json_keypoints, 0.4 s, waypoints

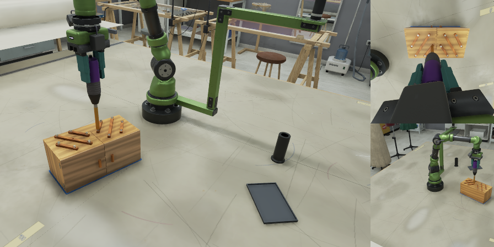R 380 32 1058, 1 2 -100, 100 -9 1, 37. Camera 879 607 1348, -75 -42 -51, -52 85 6
{"arm": {"points": [379.2, 29.5, 1178.2, 352.2, 34.7, 1058.0, 408.7, 29.5, 1058.5]}}

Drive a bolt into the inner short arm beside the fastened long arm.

{"arm": {"points": [379.6, 29.9, 1177.3, 357.2, 34.3, 1057.1, 403.8, 29.9, 1057.4]}}
